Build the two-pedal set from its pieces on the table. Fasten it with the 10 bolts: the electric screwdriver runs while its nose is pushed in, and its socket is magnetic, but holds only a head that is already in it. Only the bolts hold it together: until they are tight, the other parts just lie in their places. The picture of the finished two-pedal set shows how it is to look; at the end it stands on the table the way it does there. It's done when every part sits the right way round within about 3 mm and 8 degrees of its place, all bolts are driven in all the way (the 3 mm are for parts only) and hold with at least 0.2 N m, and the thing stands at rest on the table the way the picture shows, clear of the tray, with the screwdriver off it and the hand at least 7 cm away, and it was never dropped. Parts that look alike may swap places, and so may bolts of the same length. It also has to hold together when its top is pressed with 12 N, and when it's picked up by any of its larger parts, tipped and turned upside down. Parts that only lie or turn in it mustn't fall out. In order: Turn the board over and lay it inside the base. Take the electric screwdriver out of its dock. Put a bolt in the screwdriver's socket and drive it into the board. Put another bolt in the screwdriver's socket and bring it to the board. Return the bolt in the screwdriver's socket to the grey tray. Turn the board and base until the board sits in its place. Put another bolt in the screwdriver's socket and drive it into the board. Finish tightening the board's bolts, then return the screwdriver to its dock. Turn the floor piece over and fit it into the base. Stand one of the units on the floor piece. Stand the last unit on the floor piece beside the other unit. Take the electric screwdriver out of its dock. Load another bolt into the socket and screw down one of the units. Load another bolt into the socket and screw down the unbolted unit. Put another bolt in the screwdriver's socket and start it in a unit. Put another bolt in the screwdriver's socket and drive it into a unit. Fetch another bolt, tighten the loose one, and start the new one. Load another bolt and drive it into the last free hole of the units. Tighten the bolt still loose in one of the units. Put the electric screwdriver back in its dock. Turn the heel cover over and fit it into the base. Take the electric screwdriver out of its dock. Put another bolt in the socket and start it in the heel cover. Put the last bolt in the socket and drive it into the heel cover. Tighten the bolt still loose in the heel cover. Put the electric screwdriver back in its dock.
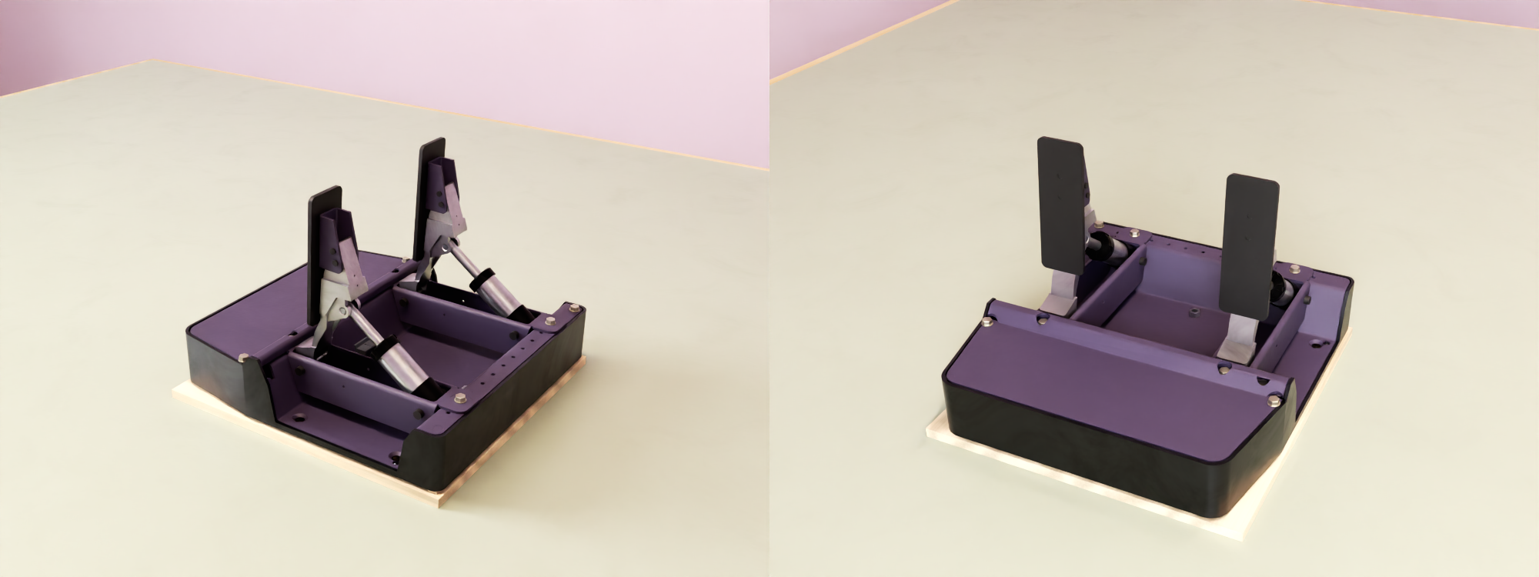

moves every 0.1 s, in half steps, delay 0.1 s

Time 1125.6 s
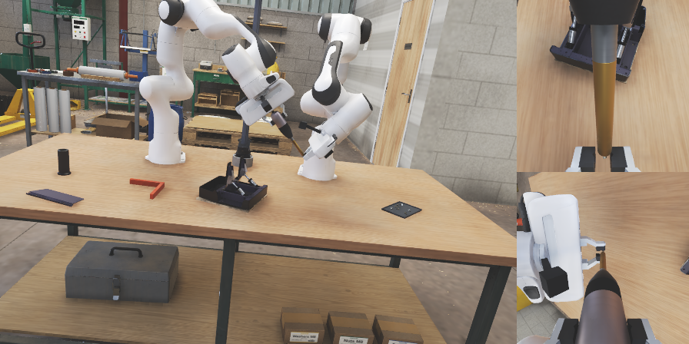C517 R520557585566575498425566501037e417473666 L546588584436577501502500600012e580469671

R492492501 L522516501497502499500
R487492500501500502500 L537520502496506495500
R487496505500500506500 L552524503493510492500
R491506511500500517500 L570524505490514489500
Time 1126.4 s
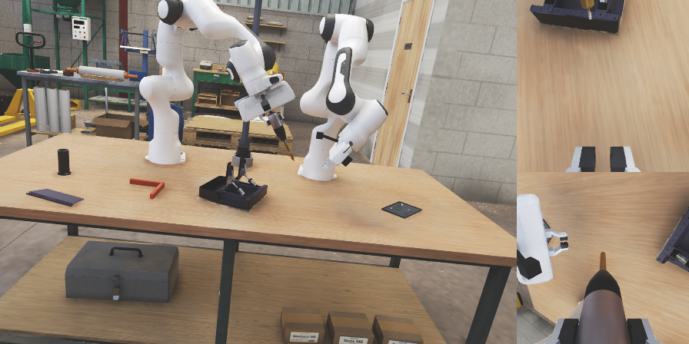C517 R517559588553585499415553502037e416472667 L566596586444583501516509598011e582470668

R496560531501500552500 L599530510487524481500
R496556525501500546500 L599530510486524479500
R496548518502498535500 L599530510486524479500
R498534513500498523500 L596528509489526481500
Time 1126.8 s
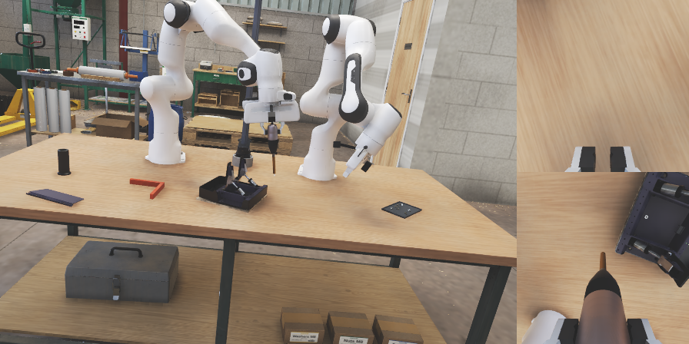C517 R516571595516599499401516502037e423475663 L587602589455589501535516592011e584471664

R499520509500500513500 L596528507491526480500
R499508503 L594530508491526480500
L594530508491526480500
R500500500500500500500 L596532507492526482500e500518451
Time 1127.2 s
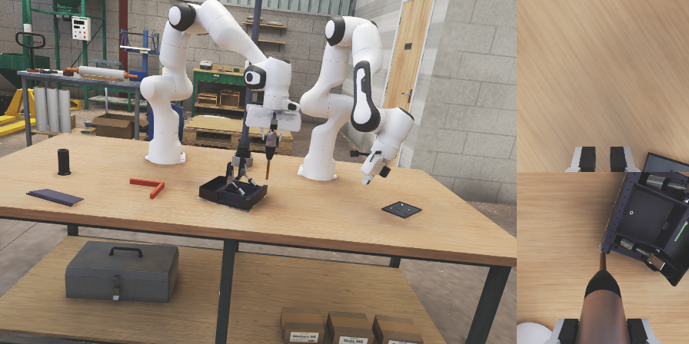C517 R516578598500600500400500502037e427477661 L610609591470595501557517580011e586473658

L595532505493526481500
L595532505495526479500
L596532507495526479500
L596536509495526480500
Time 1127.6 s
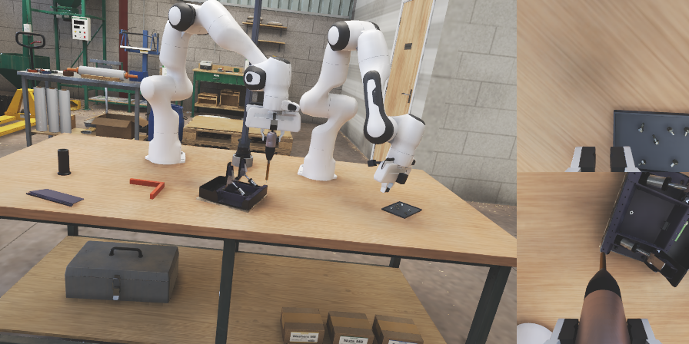C517 R516579598500600500400500502037e427477661 L630616593483598501574512566011e587477647

L592538508496526482500
L581538508497522484500
L568532506497518486500
L548524504499512490500
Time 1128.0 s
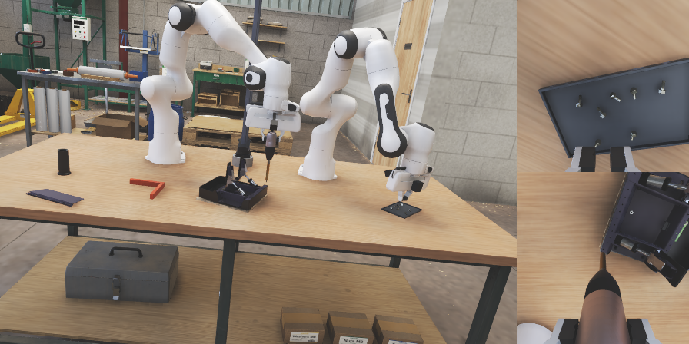C517 R515579598500600500400500502037e427477661 L647622595494600500585505552011e592484636

L528516501499506492500
L511508500499502496500
hold
L502500499
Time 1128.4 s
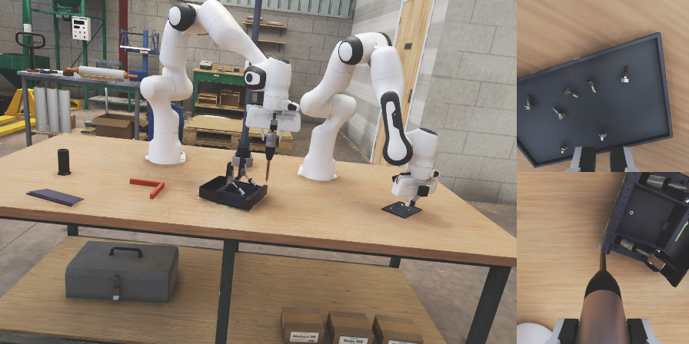C517 R516579598500600500400500502037e427477661 L656627596500600500589500545011e595488632

hold
hold
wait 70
R500502500e506500506
R499506498
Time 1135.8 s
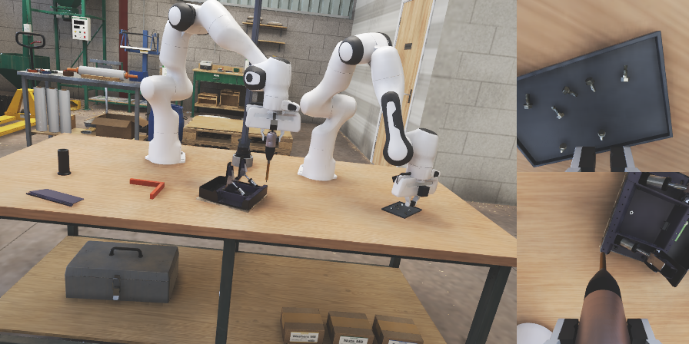C517 R515579598500600500400500502037e427477661 L656627595500600500589500545011e596488632

R499512498
R499512498
R500510500
R500506500
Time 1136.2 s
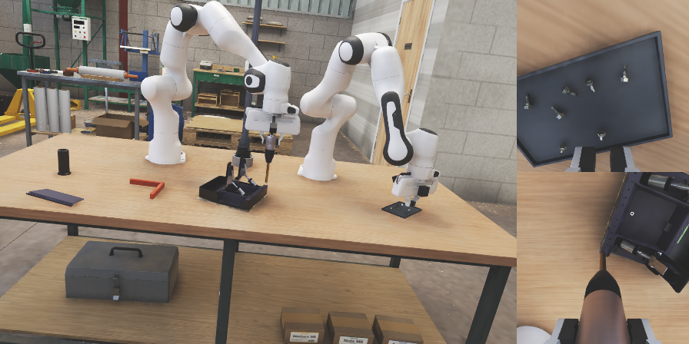C517 R515582597500600500400500502037e429478661 L656627595500600500589500545011e596488632

hold
R498502501
hold
R500500500
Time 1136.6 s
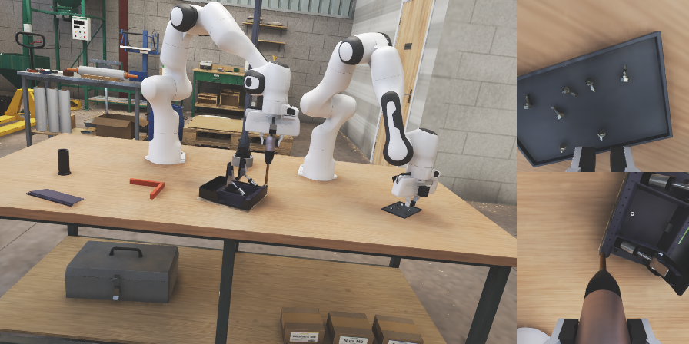C517 R515583597500600500400500502037e429478661 L656627595500600500589500545011e596488632

hold
hold
R500500500
hold
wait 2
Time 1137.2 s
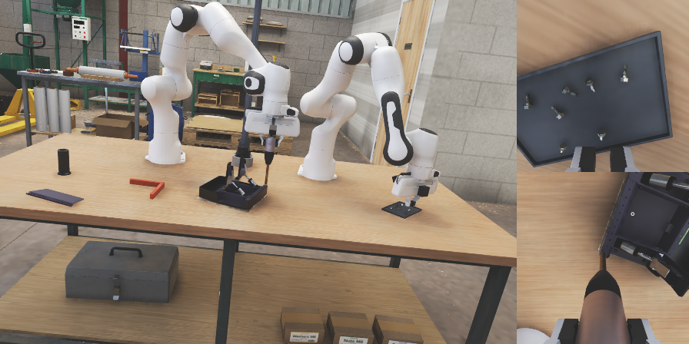C517 R515583597500600500400500502037e430478661 L656627595500600500589500545011e596488632

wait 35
R500500500
hold
R499502498
hold
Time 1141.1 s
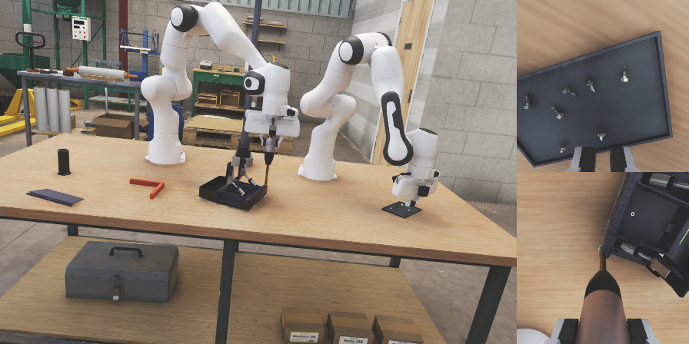C517 R515583597500600500400500502037e430478661 L656627595500600500589500545011e596488632

R500502500
hold
hold
hold
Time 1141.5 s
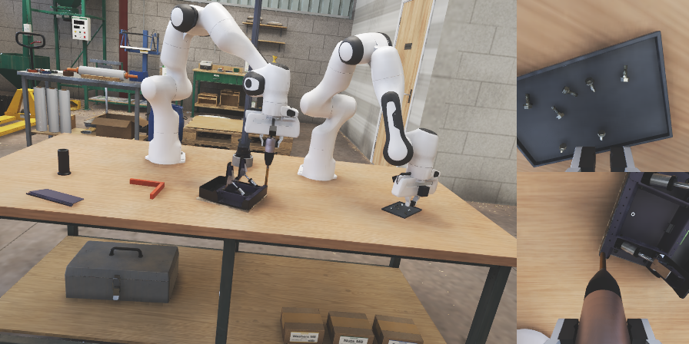C517 R515584597500600500400500502037e430478660 L656627595500600500589500545011e596488632

hold
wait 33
R498500501
hold
hold
